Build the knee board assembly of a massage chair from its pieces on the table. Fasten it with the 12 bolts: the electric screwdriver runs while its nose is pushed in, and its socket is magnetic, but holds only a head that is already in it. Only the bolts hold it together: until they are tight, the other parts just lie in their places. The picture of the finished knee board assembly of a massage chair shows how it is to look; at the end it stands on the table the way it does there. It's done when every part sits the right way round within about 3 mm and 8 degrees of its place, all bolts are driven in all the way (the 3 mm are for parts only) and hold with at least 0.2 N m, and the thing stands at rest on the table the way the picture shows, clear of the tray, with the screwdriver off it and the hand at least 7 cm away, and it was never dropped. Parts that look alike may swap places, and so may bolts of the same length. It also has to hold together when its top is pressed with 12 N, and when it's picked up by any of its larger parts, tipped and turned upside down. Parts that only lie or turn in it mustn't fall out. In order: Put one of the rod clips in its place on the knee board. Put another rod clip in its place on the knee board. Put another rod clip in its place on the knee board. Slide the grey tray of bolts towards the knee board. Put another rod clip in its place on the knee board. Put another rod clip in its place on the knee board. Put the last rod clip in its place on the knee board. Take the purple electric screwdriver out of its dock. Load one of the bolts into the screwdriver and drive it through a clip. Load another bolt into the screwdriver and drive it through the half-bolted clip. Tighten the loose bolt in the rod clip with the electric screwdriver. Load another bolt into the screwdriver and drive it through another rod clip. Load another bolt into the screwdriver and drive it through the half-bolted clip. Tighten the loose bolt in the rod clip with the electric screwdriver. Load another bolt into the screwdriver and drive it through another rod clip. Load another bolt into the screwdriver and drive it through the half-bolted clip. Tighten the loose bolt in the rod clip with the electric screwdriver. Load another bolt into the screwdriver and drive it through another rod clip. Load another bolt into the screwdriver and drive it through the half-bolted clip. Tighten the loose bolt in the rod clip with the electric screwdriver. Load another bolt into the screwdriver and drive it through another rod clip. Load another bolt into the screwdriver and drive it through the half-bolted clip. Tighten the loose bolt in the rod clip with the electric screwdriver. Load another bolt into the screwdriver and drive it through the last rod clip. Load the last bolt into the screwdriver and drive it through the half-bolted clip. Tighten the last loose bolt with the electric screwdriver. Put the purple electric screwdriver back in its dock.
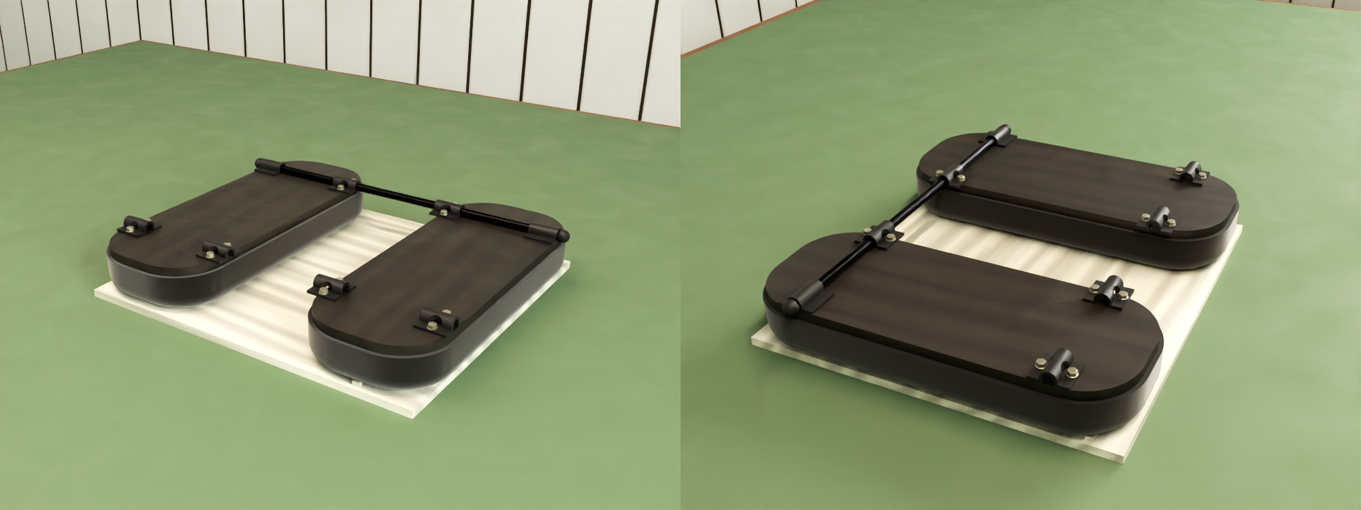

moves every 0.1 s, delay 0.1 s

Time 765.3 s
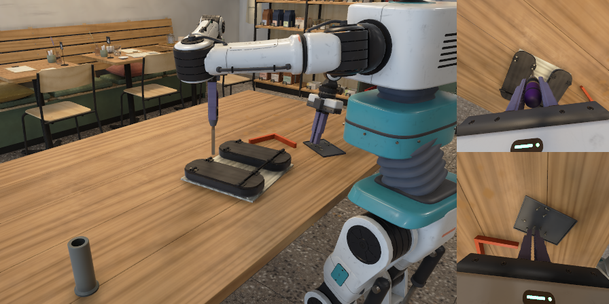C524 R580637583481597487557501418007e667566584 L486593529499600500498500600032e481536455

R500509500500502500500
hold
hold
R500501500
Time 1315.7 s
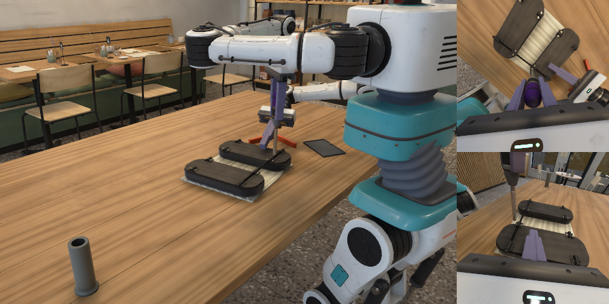C524 R529622547461547421410500544000e623576568 L536593528499600500476500597032e485533475

R531478518509505495500
R536486521511506493500
R537491522512507493500e545490521
R537494521512507492500
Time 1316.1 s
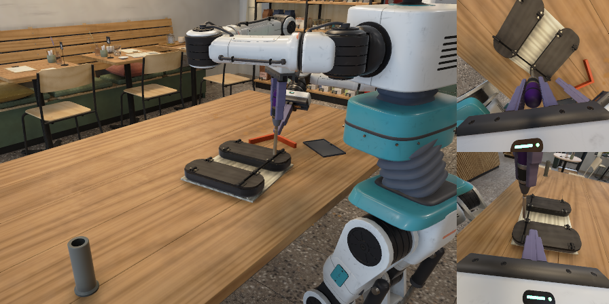C524 R544615556459563435415500553000e644574578 L536593528499600500476500597032e485532475

R537495522512506491500
R536497522512506491500
R536498523512507491500
R537501522512507490500
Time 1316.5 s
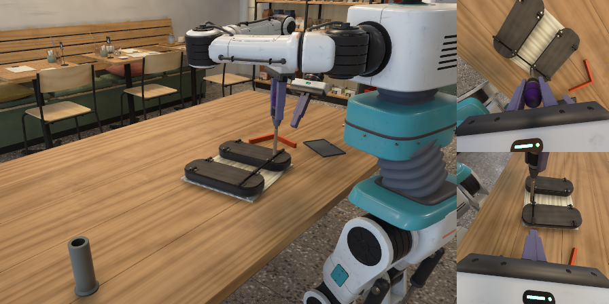C524 R560613566462579453422499562000e659568584 L536593528499600500476500597032e485532475

R537502522511506489500
R536504521511506489500
R536506521511507489500
R536509521511507489500
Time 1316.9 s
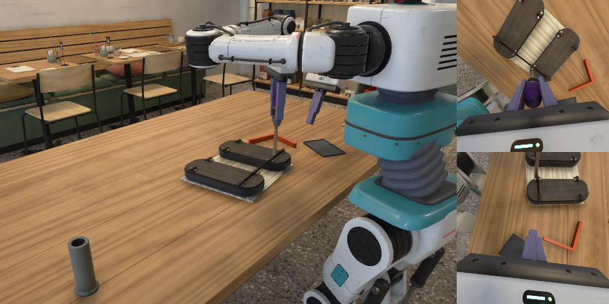C524 R576614576472591471429500570000e669563586 L536593528499600500476500597032e485532475

R536512521511507488500
R535514521510507487500
R533517520510507487500e508493501
R529521518510507488500
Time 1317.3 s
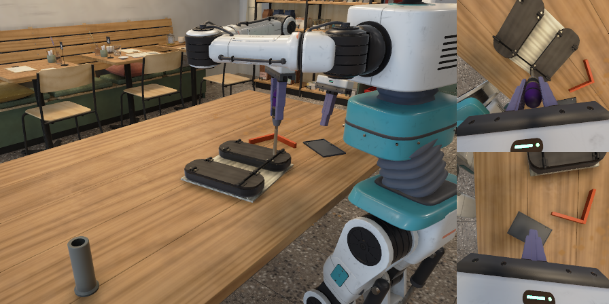C524 R591620585487598489437500577000e675560586 L536593528499600500476500597032e485532475

R524525516509506489500
R518528512506505491500
R512528507504503494500
R507524504503502496500
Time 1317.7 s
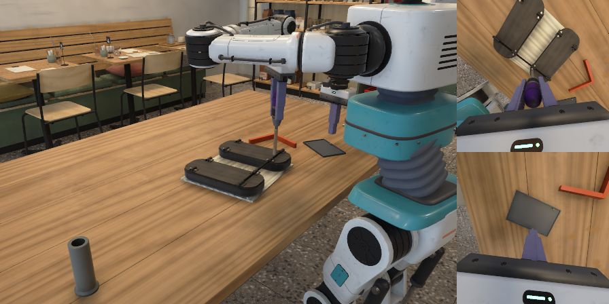C524 R599632590499600499443500582000e675562585 L536593528499600500476500597032e485532475

R503518501
R501511500
R500505500
hold
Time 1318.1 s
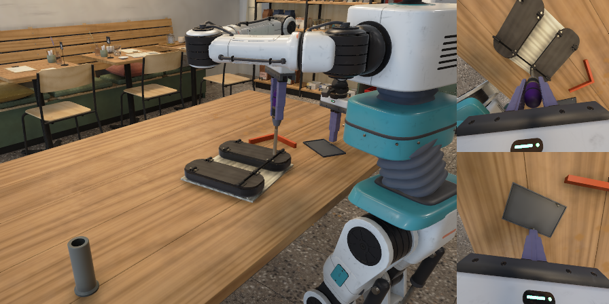C524 R600637591501600500444500583000e674564584 L536593528499600500476500597032e485532475

hold
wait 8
R500501500
R500503499
R500504499
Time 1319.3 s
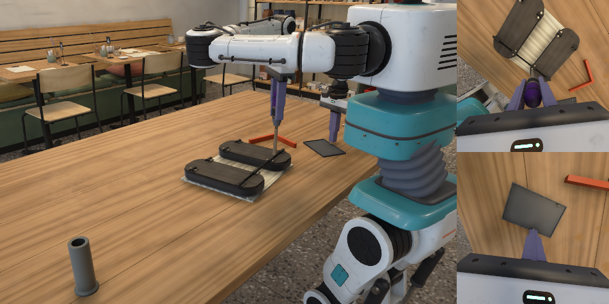C524 R600638591501600500443500582000e674564584 L536593528499600500476500597032e485532475

R500503500
R500502499
R498501498
R497501497
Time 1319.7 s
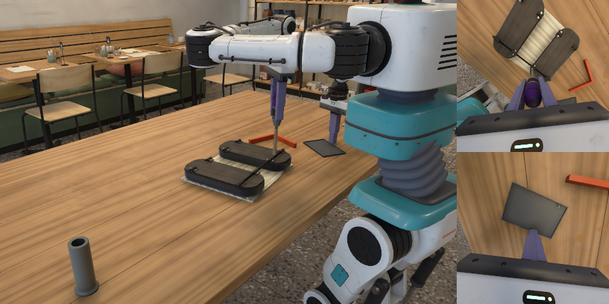C524 R600639590501600501443500582000e674565584 L536593528499600500476500597032e485532475

R495501496
R494501495
R494501496
R494501496
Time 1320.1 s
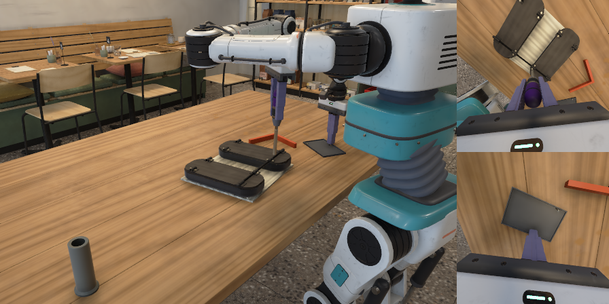C524 R598639589501600500443500582000e672565584 L536593528499600500476500597032e485532475

R493501496
R493501496
R493501496e493499502
R494501495
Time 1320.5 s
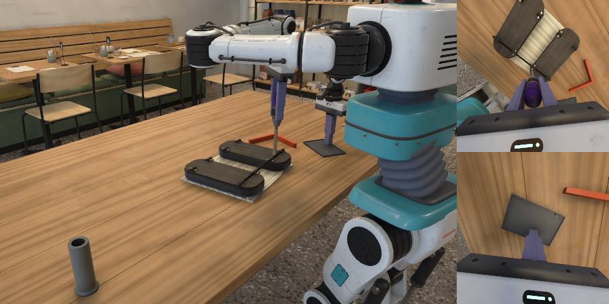C524 R594639587501600500443500582000e669566584 L536593528499600500476500597032e485532475

R494501496
R495500496
R497498498
R500496500
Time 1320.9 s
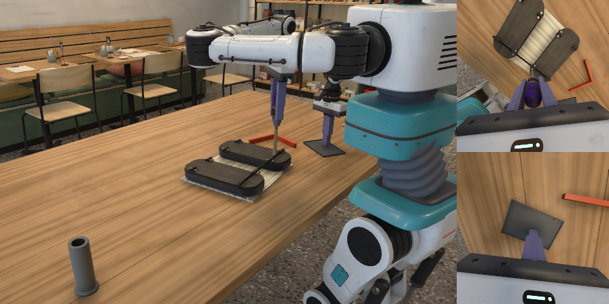C524 R592639585501600500443500582000e667566584 L536593528499600500476500597032e485532475

R501495501
R504495502
R508495505
R511496508
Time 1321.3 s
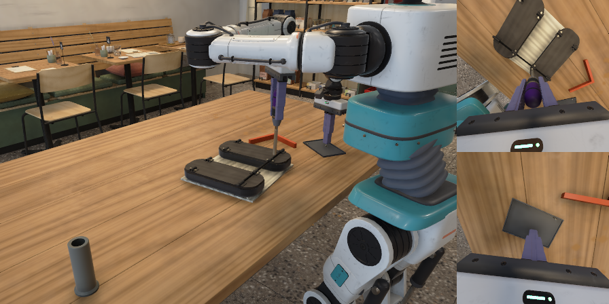C524 R594636586501600500443500582000e669565585 L536593528499600500476500597032e485532475

R512497508
R509498506
hold
R501500501
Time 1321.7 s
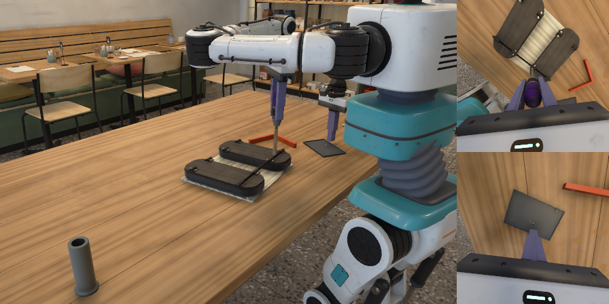C524 R598635589501600500443500582000e672564585 L536593528499600500476500597032e485532475

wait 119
R500500500500500500514
R499498501500496500509
R499494501500490499500
R499493502501482499500
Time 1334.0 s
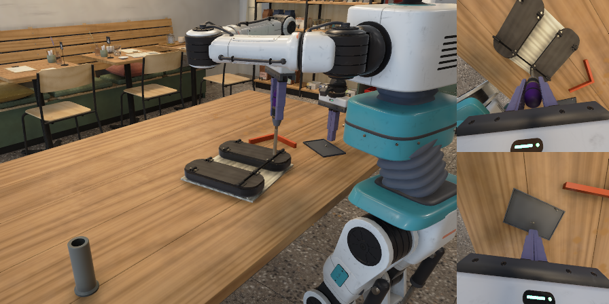C524 R598635589501600501440500580014e672563585 L536593528499600500476500597032e485532475

R498494502501474499500
R498495502501468499500
R497495501501466499500
R496495501501466499500e497491505
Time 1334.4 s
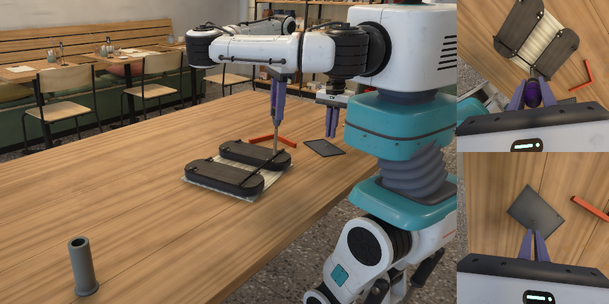C524 R597632590502600503413500549008e670561586 L536593528499600500476500597032e485532475

R496495501502466500500
R497496501502466500500
R497496500501465500500
R496495499501465500500
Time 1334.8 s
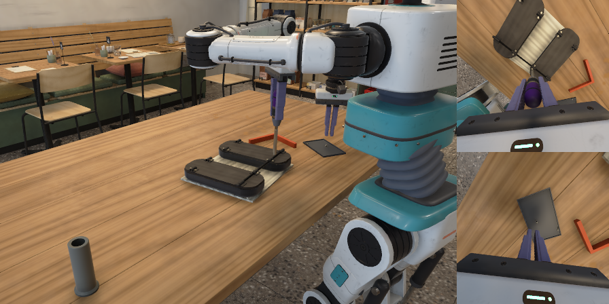C524 R595631590500600506400500506008e670558588 L536593528499600500476500597032e485533475

R496495498502466500500
R496495498502466500500e502491502
R496495498502466501500
R497496497501466501500
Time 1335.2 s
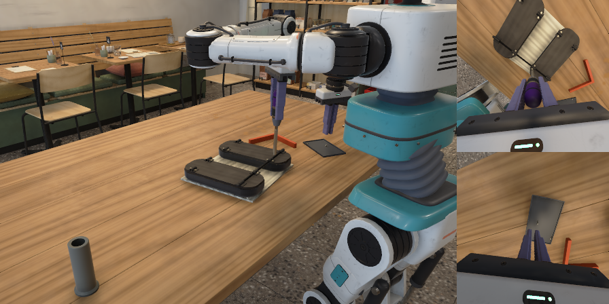C524 R593628589497600508411500455008e670555588 L536593528499600500476500597032e485532475

R497497496501466501500
R496496496501465501500
R496495495501465501500
R498497494501466502500
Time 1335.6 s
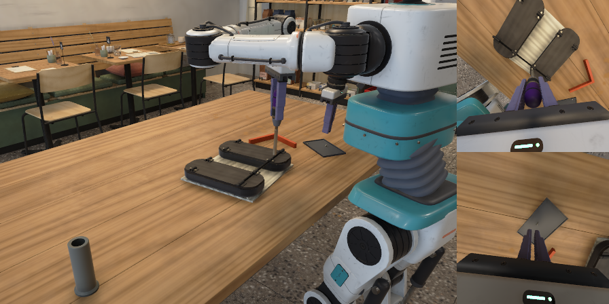C524 R591626587491599506451501413008e672553589 L536593528499600500476500597032e485532475

R498499493500466502500e505494501
R498501493500466501500
R498501494500466502500
R500503494500465502500
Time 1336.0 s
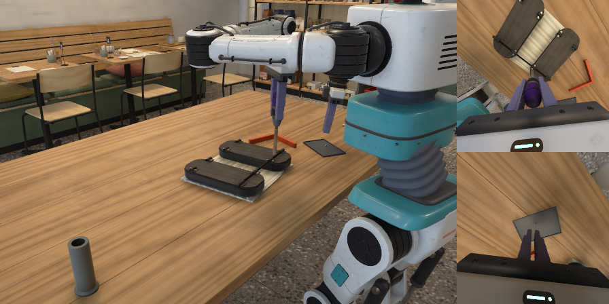C524 R590626585487599501493500400008e673551589 L536593528499600500476500597032e485532475

R501504495500465502500
R501505496500466501500
R501504496499466501500
R501503496499465501500
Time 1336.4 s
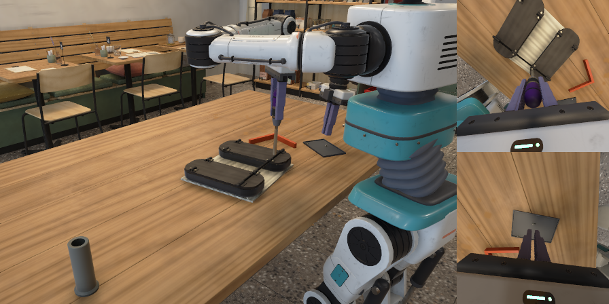C524 R590628582486599493550501413008e674551589 L536593528499600500476500597032e485532475

R502504497499465502500e495497502
R502504497499466501500
R502503497499466501500
R503504497498465501500
